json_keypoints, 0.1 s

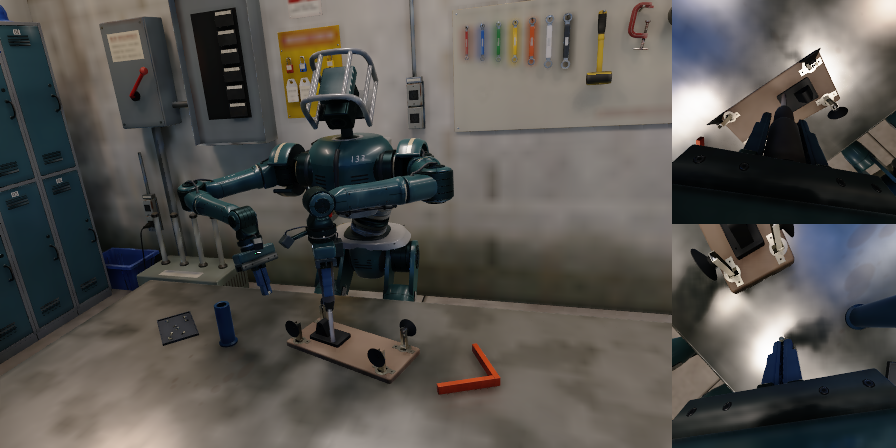R 443 -125 89, 16 29 -94, 87 -49 0, 2. L 545 107 170, 1 -1 -100, -89 -46 -1, 36. Base. Camera 1493 541 677, -87 -36 -32, -35 93 -10
{"right": {"points": [423.7, -159.9, 202.6, 433.6, -119.5, 89.5, 452.6, -130.3, 89.4]}, "left": {"points": [543.8, 107.4, 289.7, 520.2, 93.7, 169.6, 569.7, 119.7, 169.9]}, "base": [0.0, 0.0, 0.000]}

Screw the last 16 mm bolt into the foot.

{"right": {"points": [424.2, -159.9, 202.3, 434.9, -119.9, 89.2, 452.3, -129.8, 89.1]}, "left": {"points": [553.1, 125.3, 289.6, 540.5, 111.4, 170.7, 558.2, 120.7, 169.4]}}
